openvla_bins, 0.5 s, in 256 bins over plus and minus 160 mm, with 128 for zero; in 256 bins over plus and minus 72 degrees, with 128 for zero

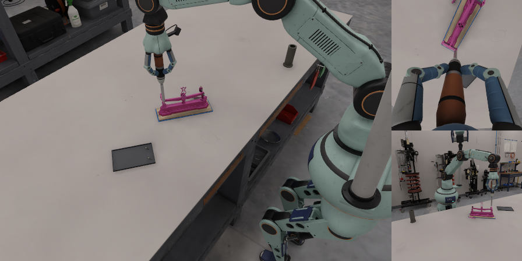R -124 -208 1025, 1 69 73, 26 70 -66, 22, tips 0 -25 144, 15 7 142, -15 7 142. Base. Camera 836, -1 -69 -73

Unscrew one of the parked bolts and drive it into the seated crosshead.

128 128 125 128 128 128 13 128 128 128 127 128 128 128 128 128 128 128 128
